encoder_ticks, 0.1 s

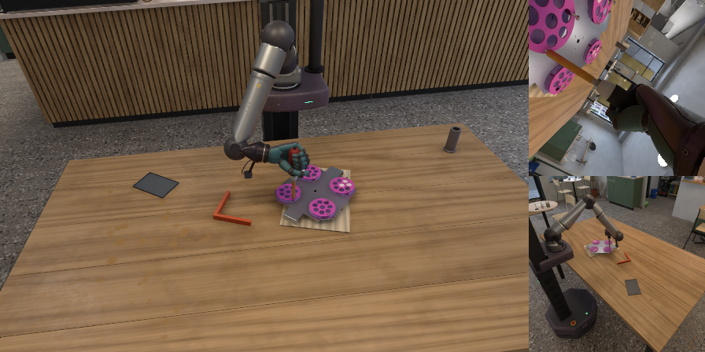R joints 11 59 -21 88 -93 -101 -54, 592 4 184, 76 63 -17, -65 76 -6, 0, tips 36 61 104, 19 35 72, 5 33 71, -9 31 66, -22 30 62. Torso joints 681. Base. Camera 1455 -187 877, -78 5 -62, 10 99 -4
2170,2722,1814,3045,989,899,1431,0,36,61,104,19,35,72,5,33,71,-9,31,66,-22,30,62,681,0,0,2048

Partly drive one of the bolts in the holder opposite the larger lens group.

2173,2726,1817,3044,992,897,1423,0,34,63,103,20,46,57,6,44,59,-9,41,53,-20,40,48,681,0,0,2048
